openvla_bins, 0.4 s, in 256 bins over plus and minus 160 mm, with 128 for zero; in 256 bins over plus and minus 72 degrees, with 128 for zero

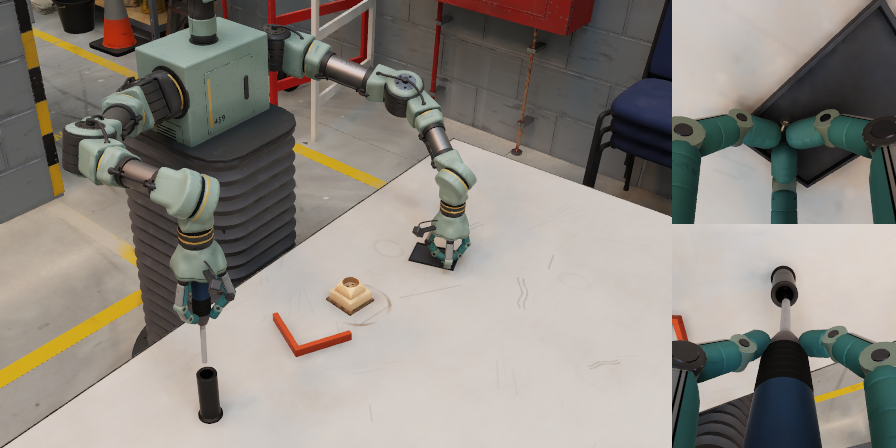R -237 154 1450, -2 84 54, -100 -5 4, 24, tips 0 -19 145, 17 11 145, -18 11 145. L 272 93 2013, -1 83 56, -82 -33 47, 6, tips 0 11 133, 10 -6 133, -10 -5 133. Base. Camera 1204, 2 -83 -56

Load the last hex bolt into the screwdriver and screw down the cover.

128 128 128 128 128 128 16 128 128 128 128 128 128 128 128 128 128 130 129 128 128 128 0 128 128 128 128 127 128 131 129 128 128 128 128
